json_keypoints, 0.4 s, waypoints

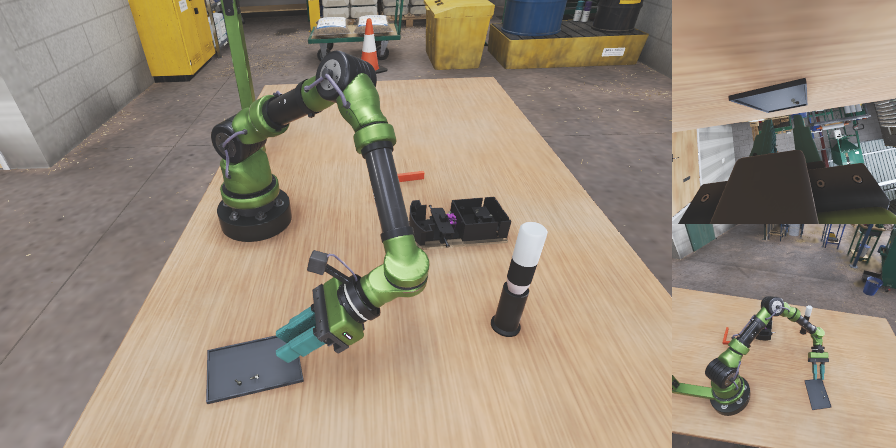R 139 -398 55, -81 -14 -56, 17 -99 0, 26. Camera 260 -793 579, -7 80 -60, 100 5 -5
{"arm": {"points": [236.3, -381.4, 122.4, 134.8, -375.9, 54.6, 142.6, -421.0, 54.8]}}

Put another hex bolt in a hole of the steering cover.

{"arm": {"points": [195.6, -404.0, 90.5, 87.5, -400.8, 33.8, 95.9, -445.7, 33.7]}}
